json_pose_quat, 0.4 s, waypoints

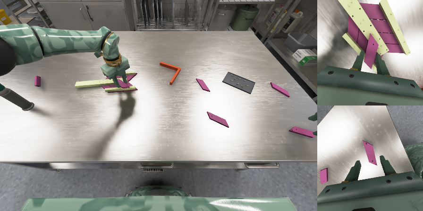R 383 -593 60, 0 0 -100, -93 37 0, 56. L 628 187 38, 1 1 -100, 73 -68 0, 34. Base. Head 0 56. Camera 191 0 480, 56 0 -83, 0 -100 0
{"right": {"position": [0.383, -0.593, 0.060], "rotation": [0.000, -0.559, 0.829, 0.000], "gripper": 0.056}, "left": {"position": [0.628, 0.187, 0.038], "rotation": [0.004, -0.916, -0.401, -0.005], "gripper": 0.034}, "base": [0.000, 0.000, 0.000], "head": [-0.002, 0.976]}

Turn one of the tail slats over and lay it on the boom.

{"left": {"position": [0.628, 0.186, 0.038], "gripper": 0.000}}
